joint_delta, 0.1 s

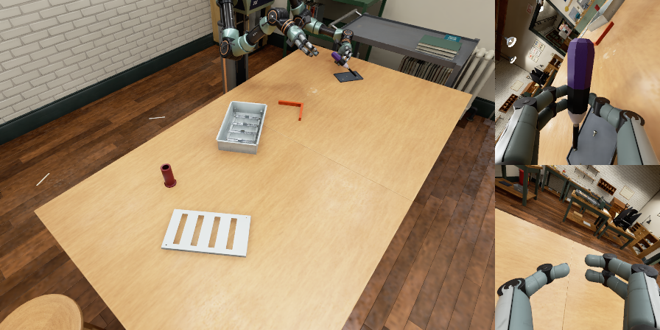R joints 30 29 106 16 -67 74, 701 -400 364, 92 -14 -36, 6 -87 49, 20, tips 0 -19 129, 12 18 131, -12 18 131. L joints 19 15 66 94 -73 -56, 599 153 92, 38 -90 -19, -61 -9 -79, 24, tips 0 22 145, 12 -20 146, -12 -20 146. Torso joints 689. Base. Camera 1206 -1407 877, -45 52 -72, 76 65 -1

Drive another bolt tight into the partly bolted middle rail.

R499501502501500501500t500501500i500500500m500500500 L513499474500492486485t500477490i500520492m500517494 B500500500
